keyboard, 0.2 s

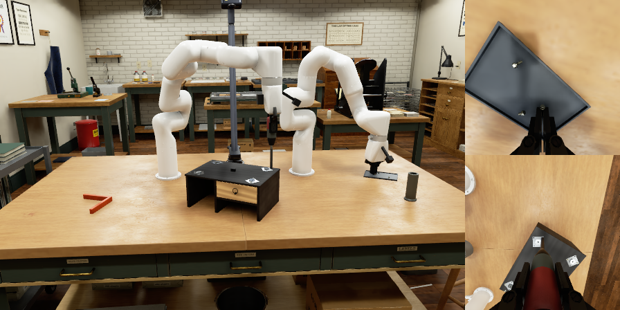R 144 267 1336, 2 100 1, 8 0 -100, 36. L 675 556 1668, -2 100 6, -95 0 -30, 2. Camera 585, 0 27 96, 100 1 0

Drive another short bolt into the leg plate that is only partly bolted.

R> d3 w2 x36 L> x2
